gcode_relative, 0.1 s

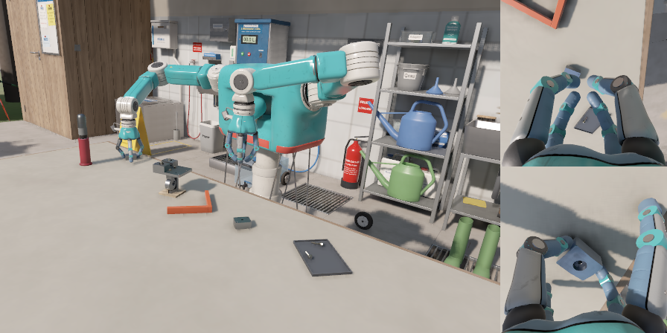R 414 -422 15, 0 1 -100, -92 39 1, 40, tips 0 -26 123, 79 0 120, 0 28 123, -79 0 120. L 394 269 180, 0 -1 -100, -76 -65 0, 17, tips 0 15 123, 15 0 123, 0 -15 123, -15 0 123. Base. Camera 1041 986 470, -66 -69 -31, -73 68 6

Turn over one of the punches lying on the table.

T1 G91 G1 X0.0 Y0.0 Z0.0 A0.0 B0.0 C0.0 S44.9
T1 M100 (thumb) 0.0 -6.0 0.8
T1 M100 (middle) 0.0 6.4 0.7
T2 G91 G1 X0.0 Y0.0 Z0.0 A0.0 B0.0 C0.0 S17.4
